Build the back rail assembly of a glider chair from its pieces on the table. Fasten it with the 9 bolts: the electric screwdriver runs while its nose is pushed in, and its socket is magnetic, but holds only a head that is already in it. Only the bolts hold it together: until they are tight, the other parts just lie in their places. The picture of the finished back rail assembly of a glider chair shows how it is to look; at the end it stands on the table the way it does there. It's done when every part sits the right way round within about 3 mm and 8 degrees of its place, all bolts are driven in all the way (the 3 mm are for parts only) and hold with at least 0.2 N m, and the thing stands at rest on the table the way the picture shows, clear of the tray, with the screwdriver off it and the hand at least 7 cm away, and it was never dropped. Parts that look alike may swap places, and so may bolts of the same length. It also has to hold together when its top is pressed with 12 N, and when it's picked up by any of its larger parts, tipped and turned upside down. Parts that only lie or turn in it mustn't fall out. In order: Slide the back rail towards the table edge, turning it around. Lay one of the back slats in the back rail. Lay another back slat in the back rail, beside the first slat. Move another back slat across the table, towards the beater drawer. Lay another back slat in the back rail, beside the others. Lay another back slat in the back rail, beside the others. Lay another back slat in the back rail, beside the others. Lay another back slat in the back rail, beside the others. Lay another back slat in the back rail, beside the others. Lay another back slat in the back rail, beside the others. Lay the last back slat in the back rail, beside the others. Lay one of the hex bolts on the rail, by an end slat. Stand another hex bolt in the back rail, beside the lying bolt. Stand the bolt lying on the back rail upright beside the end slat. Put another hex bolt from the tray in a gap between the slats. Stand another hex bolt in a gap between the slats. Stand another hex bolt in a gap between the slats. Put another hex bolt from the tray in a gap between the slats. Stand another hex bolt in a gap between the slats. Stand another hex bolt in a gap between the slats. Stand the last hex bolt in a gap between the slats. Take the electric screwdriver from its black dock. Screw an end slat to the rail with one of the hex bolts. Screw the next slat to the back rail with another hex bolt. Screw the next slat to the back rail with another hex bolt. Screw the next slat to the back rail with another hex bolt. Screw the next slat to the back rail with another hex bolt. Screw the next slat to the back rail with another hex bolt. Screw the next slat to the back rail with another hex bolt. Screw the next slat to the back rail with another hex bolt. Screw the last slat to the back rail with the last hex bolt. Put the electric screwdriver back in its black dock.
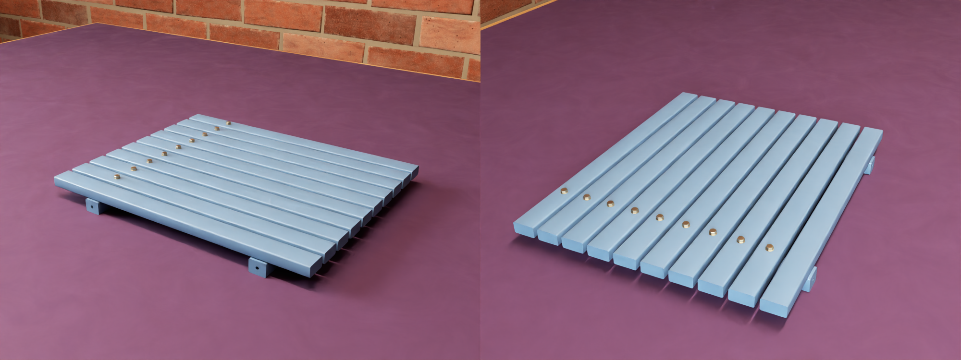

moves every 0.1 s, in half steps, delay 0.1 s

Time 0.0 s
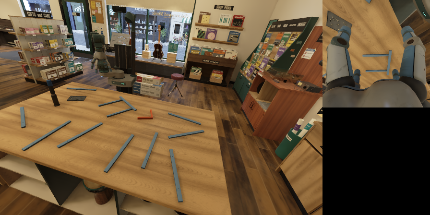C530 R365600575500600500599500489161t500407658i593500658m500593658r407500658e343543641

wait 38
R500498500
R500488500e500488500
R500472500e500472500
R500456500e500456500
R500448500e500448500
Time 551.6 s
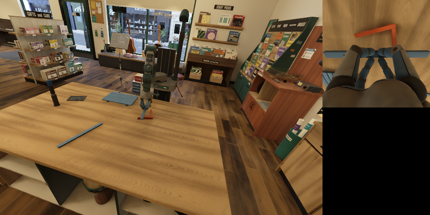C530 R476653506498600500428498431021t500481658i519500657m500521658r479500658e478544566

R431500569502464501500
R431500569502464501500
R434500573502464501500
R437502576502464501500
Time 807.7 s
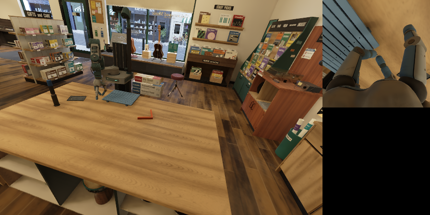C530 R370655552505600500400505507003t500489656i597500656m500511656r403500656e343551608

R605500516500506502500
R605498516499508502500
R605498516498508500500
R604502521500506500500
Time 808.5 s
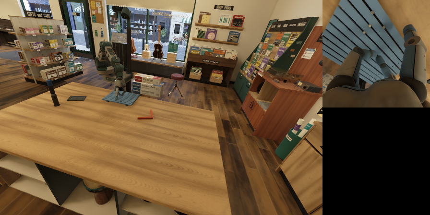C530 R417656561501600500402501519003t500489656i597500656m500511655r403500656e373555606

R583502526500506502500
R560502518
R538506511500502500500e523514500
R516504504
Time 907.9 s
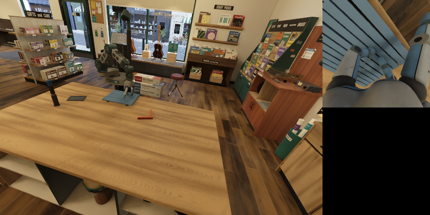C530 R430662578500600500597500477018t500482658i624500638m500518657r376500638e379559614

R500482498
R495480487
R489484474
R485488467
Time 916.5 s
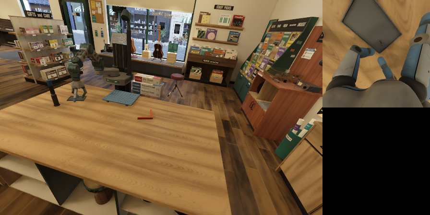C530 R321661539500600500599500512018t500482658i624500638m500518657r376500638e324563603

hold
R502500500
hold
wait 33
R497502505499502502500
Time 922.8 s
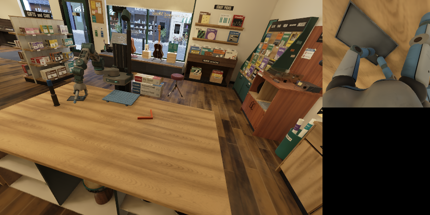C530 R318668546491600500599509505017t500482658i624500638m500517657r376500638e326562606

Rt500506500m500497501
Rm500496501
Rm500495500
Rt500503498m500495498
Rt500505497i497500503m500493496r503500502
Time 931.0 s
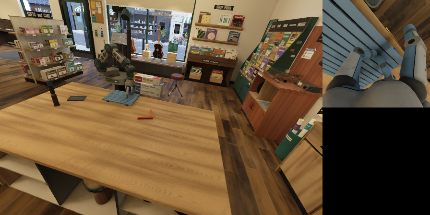C530 R432662584500600500597500477002t500490656i598500656m500512656r402500656e379559616

hold
Rm500491495
Rt500502498i506500497m500494496r494500497
Rt500497500i517500490m500501499r485500491
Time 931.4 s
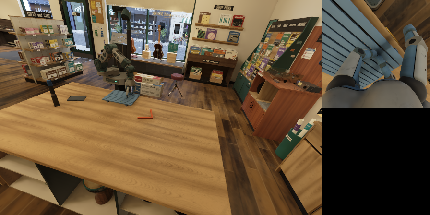C530 R432662584500600500597500477002t500490656i597500656m500511656r402500656e379559616

Rt500492501i521500487m500507501r481500488
Ri519500487m500508502r482500488
Ri513500491r486500489
hold
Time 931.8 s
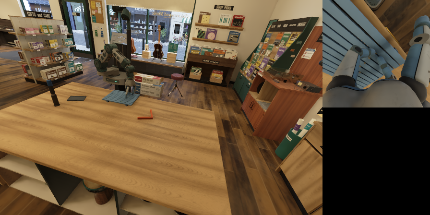C530 R432662584500600500597500477016t500482657i621500641m500517657r380500642e379559616

Ri503500497
hold
R500496500
R500494500
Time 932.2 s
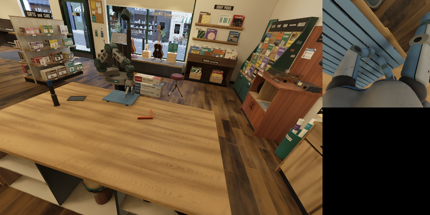C530 R432662584500600500597500477018t500482657i624500638m500518657r376500638e379559616

R500488500
R500482498
R495480489
R490482476
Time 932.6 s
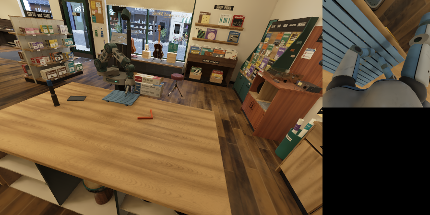C530 R432659583500600500597500477018t500482657i624500638m500518657r376500638e378558617

R484486469
R484490471
R489494482
hold
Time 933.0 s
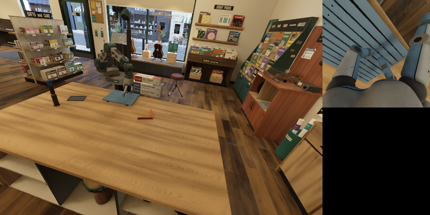C530 R429657578500600500597500477018t500482657i624500638m500518657r376500638e376557615

hold
hold
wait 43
R500496500
R500482500e500486500
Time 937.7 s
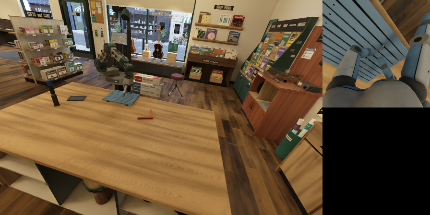C530 R429656578500600500597500477018t500482657i624500638m500518657r376500638e376557615

R500466500e500468500
R500456500e502456500
R498460500e501458498
R500472500
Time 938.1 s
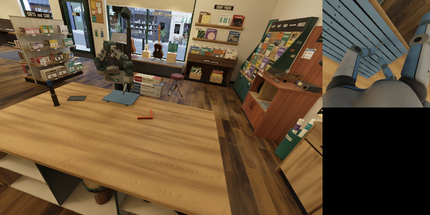C530 R429649578500600500597500477018t500482657i624500638m500518657r376500638e376549615

hold
R500498500
hold
hold
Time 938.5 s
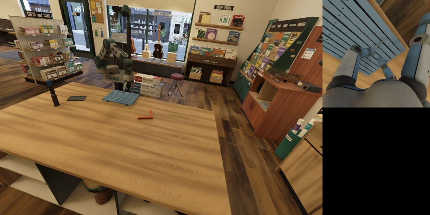C530 R429647578500600500597500477018t500482657i624500638m500518657r376500638e376548615

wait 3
Rt500498501m500502501
Rt500485505i494500505m500515505r506500505
Rt500459507i484500512m500541507r516500512
Rt500449504i475500516m500555503r525500516
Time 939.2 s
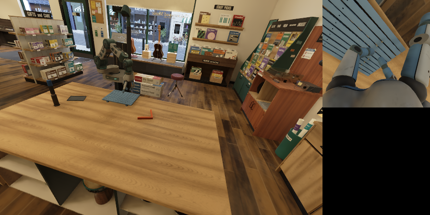C530 R429647578500600500597500477026t500477659i623500639m500522659r377500639e376548615

Rt500452498i476500514m500559495r524500514
Rt500463493m500541493
Ri492500504m500522494r508500504
hold
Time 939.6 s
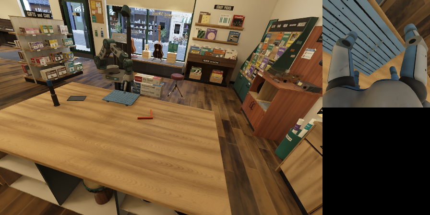C530 R429647578500600500597500477157t500413660i596500656m500589659r404500656e376548615

hold
hold
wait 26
R494496493500502500500
R482490478500506500500
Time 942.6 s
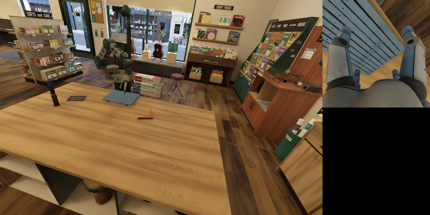C530 R429647578500600500597500477161t500407658i594500657m500593657r406500657e376548615

R464480458498510499500
R445472440497516497500e466482488
R425464426497520497500
R405458419495524497500e447474487
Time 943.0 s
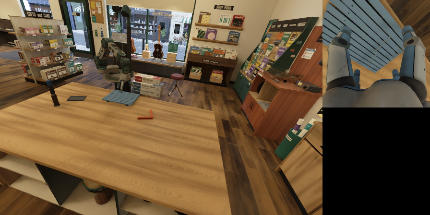C530 R419642567502600498595498468161t500407658i594500657m500593657r406500657e369545612

R383450414493528496500
R361446418493532496500e434470500
R344444424493534498500
R333442437491536498500e433472521
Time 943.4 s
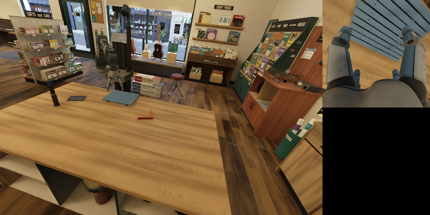C530 R393631549504600493586493449161t500407658i594500657m500593657r406500657e354540612

R319440454491538498500
R318444474490538501500e446474539
R320446492490538502500e458476546
R330450513491538504500e467482550
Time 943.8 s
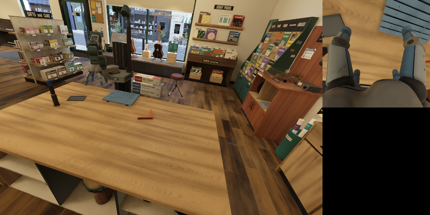C530 R355619541502599485568488428161t500407658i594500657m500593657r406500657e341534620

R340454529493536504500e474486552
R356460541493532504500e486490549
R378464546493530506500
R398470547495526505500e500494539
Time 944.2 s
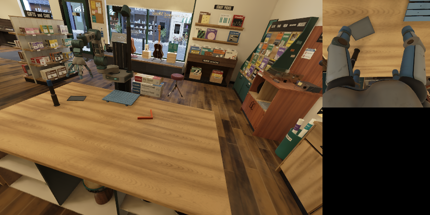C530 R321609547496598480548484414161t500407658i594500657m500593657r406500657e337532632

R418476544497522505500
R441482536499516504500e510498522
R459488527499512504500
R479494514
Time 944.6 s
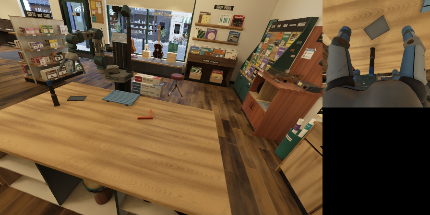C530 R305604556491597478536483408161t500407658i594500657m500593657r406500657e338531637

R493498506
hold
hold
hold
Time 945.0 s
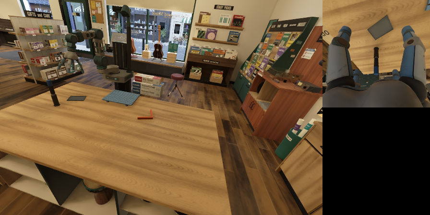C530 R303604557489597478534483408161t500407658i594500657m500593657r406500657e338531638

hold
hold
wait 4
R497500495
R492500485
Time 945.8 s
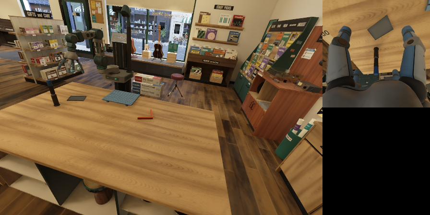C530 R303604557489597478535483408161t500407658i594500657m500593657r406500657e338531637

R486500469
R477500450500502500500
R469500434
R462498423
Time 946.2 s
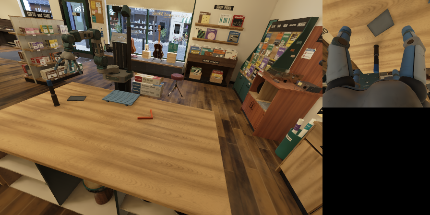C530 R299604547489597479534483407161t500407658i594500657m500593657r406500657e334533627

R461498419
R460500415
R460502415498500500500
R464502423
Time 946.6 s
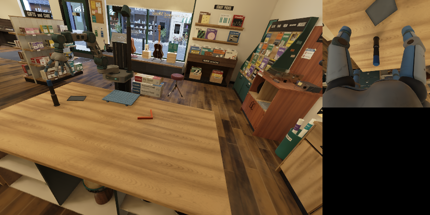C530 R290604530490597479534484407161t500407658i594500657m500593657r406500657e326541609

R471500435
R480500454
R487500472
R493500487
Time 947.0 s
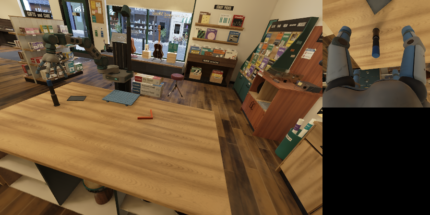C530 R286604520490597479534484407161t500407658i594500657m500593657r406500657e322548599

hold
hold
hold
hold
hold
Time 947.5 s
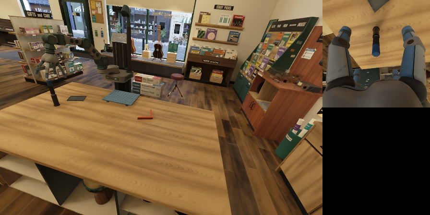C530 R285604519489597478534483407161t500407658i594500657m500593657r406500657e322550598

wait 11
R500502500t500508500i491500500m500492500r509500500
R500510498t500511500i488500500m500488500r512500500
R499524494t500510499i489500500m500488500r511500500
R496544491t500510499i489500499m500489499r511500499
R493558489t500511500i489500500m500489500r511500500
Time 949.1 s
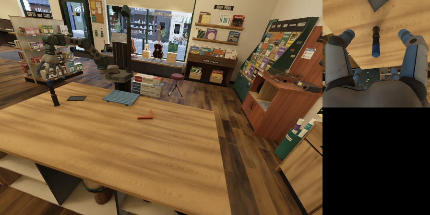C530 R285608518489597478534483407143t500419658i582500658m500581658r418500658e321551597

R491564490t500512500i489500500m500489500r511500500
R493564489t500512500i488500500m500488500r512500500
R495562487t500511500i489500500m500488500r511500500
R495558487500502500500t500512500i489500500m500488500r511500500
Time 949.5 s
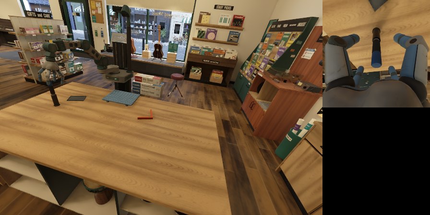C530 R283620516490597479534483407118t500432658i570500658m500569658r430500658e320553595

R495550489t500510500i488500500m500489500r511500500
R496540491t500505500i495500500m500495500r504500500
R496534493t500502500i495500500m500496500r505500500
R497526495t500503500i497500500m500496500
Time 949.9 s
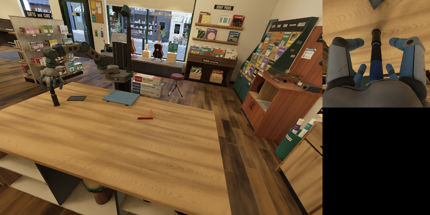C530 R282632513489597479533483407093t500445658i557500658m500557658r442500658e319558591

R499520496t500506499i491500499m500491499r509500499
R499510496t500500499i498500500m500499500r502500500
R500504498t500498500
hold
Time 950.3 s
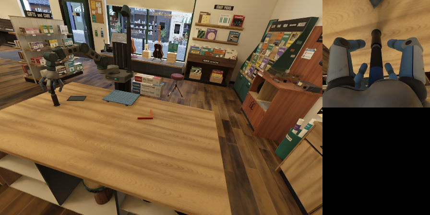C530 R282635512489597479533483407086t500447657i552500657m500552657r447500657e318559590

Ri502500500
Rt500509500i491500500m500491500r509500500
Rt500512500i488500500m500488500r512500500
Rt500512500i488500500m500488500r512500500
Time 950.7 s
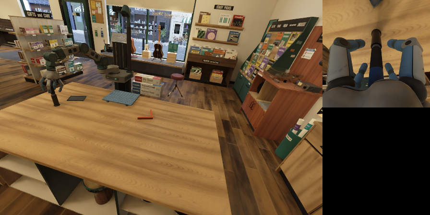C530 R282635512489597479533483407076t500453657i547500658m500547658r452500658e318559590

Rt500512500i487500500m500487500r513500500
Rt500512500i487500500m500487500r513500500
Rt500512500i487500500m500487500r513500500
Rt500512500i487500500m500487500r513500500
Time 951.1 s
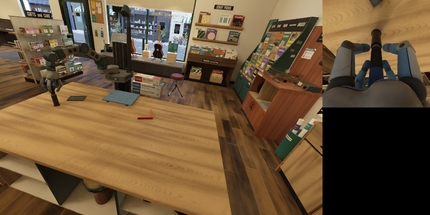C530 R282635512489597479533483407045t500468658i532500658m500532658r468500658e318559590

Rt500512500i487500500m500487500r513500500
Rt500507499i493500499m500493499r507500499
Rt500503498i495500497m500494497r506500497
Rt500505496i490500494m500489494r511500494
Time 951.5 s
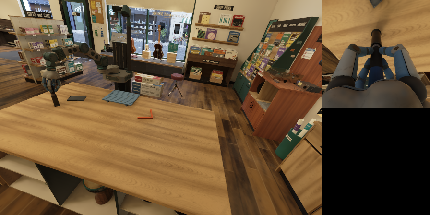C530 R282635512489597479533483407029t500477658i524500658m500525658r475500658e318559590

Rt500508496i487500493m500486493r514500493
Rt500507497r513500494
hold
Ri488500495
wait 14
R500492500
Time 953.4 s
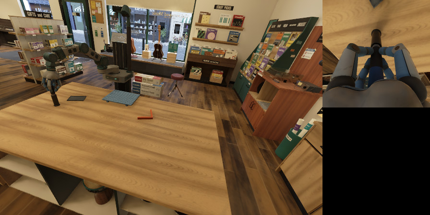C530 R282635512489597479533483407027t500477656i523500657m500523657r477500657e318559590

R500484502
R500474502
R501464504
R501460504502500500500
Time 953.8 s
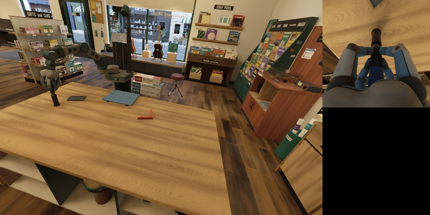C530 R282631513489597479533483407027t500477656i523500657m500523657r477500657e319558591

R504460507
R505462513
R509462518502498500500
R510466522
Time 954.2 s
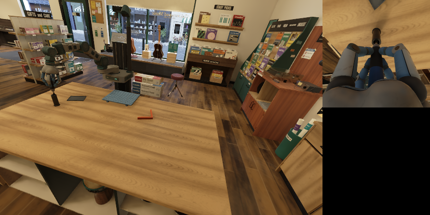C530 R283623515490597480533484407027t500477656i523500657m500523657r477500657e320555593

R512472522501500498500
R512474522
R512474522504500499500m500488495r512499495
R511470518504500499500i487499494r511499495
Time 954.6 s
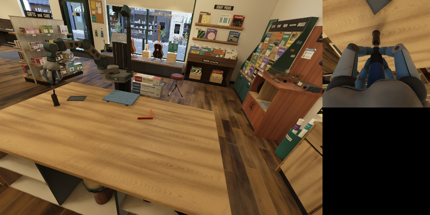C530 R285618519490598480533484407027t500477656i523500657m500523657r477500657e321551597

R510466514i487499494r511499495
R506466515i487499494r511499495
R507466519i487499494r511499495
R511474528i487499494r511499495
